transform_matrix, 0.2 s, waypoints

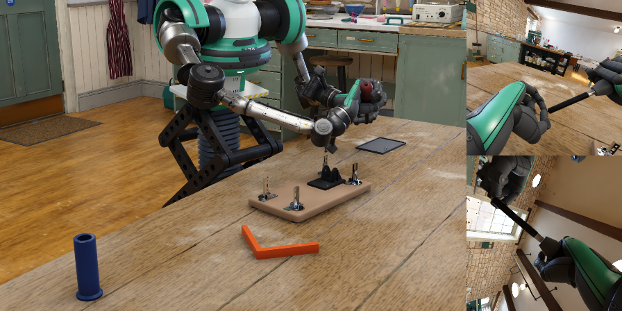R 634 49 236, 66 74 13, -63 46 62, 0, tips 35 63 103, 20 37 70, 5 35 70, -9 31 66, -22 29 64. L 524 100 127, 75 -38 -54, -58 -77 -26, 0, tips 18 -42 106, 19 -54 108, 6 -45 64, -10 -42 58, -21 -41 52. Base. Camera 1612 -1289 594, -73 60 -31, 64 77 -1
right matrix: -0.404 -0.635 0.659 0.634 0.489 0.459 0.742 0.049 -0.773 0.622 0.125 0.236; gripper: 0.000; thumb: 0.035 0.063 0.103; index: 0.020 0.037 0.070; middle: 0.005 0.035 0.070; ring: -0.009 0.031 0.066; little: -0.022 0.029 0.064
left matrix: 0.317 -0.579 0.751 0.524 -0.503 -0.774 -0.385 0.100 0.804 -0.255 -0.537 0.127; gripper: 0.000; thumb: 0.018 -0.042 0.106; index: 0.019 -0.054 0.108; middle: 0.006 -0.045 0.064; ring: -0.010 -0.042 0.058; little: -0.021 -0.041 0.052
base: 0.000 0.000 0.000

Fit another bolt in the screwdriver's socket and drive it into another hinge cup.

right matrix: -0.402 -0.631 0.663 0.634 0.493 0.461 0.738 0.050 -0.772 0.623 0.126 0.236; thumb: 0.034 0.065 0.102; index: 0.022 0.045 0.057; middle: 0.005 0.043 0.058; ring: -0.011 0.041 0.051; little: -0.022 0.039 0.048
left matrix: 0.293 -0.713 0.637 0.525 -0.524 -0.677 -0.517 0.100 0.800 -0.182 -0.572 0.128; thumb: 0.019 -0.045 0.104; index: 0.020 -0.051 0.106; middle: 0.006 -0.045 0.065
